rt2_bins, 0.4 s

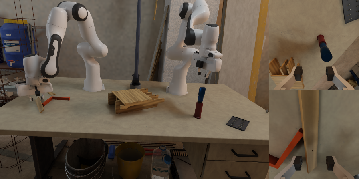R 408 -654 46, 0 0 -100, 57 -82 0, 46. L 440 395 269, 0 -1 -100, 90 43 0, 46. Camera 1473 -35 515, -94 2 -33, 0 100 5

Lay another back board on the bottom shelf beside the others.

0 129 128 113 128 128 128 108 128 128 128 128 128 128 110
